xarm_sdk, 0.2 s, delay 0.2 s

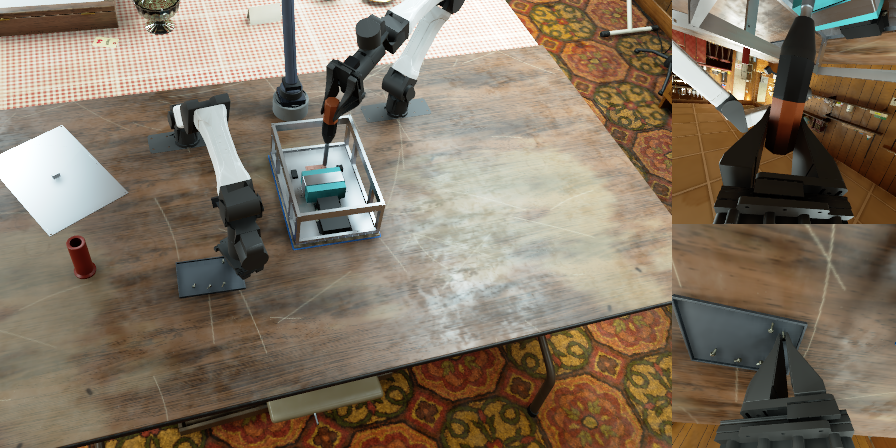R 488 -266 777, 0 -1 -100, -35 93 -1, 6. L 249 26 964, 55 -77 -32, 81 59 -1, 34. Camera 1401 -410 2071, -58 25 -78, 29 95 9
right.set_servo_cartesian([488.0, -265.9, 777.0, -179.4, -0.2, -159.2])
right.set_gripper_position(69)
left.set_servo_cartesian([249.0, 26.4, 964.1, -178.5, 71.0, 127.5])
left.set_gripper_position(383)

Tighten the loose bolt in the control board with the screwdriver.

right.set_servo_cartesian([487.7, -265.9, 778.9, -179.4, -0.3, -159.2])
right.set_gripper_position(31)
left.set_servo_cartesian([248.7, 26.2, 964.9, -178.7, 71.0, 127.1])
left.set_gripper_position(269)
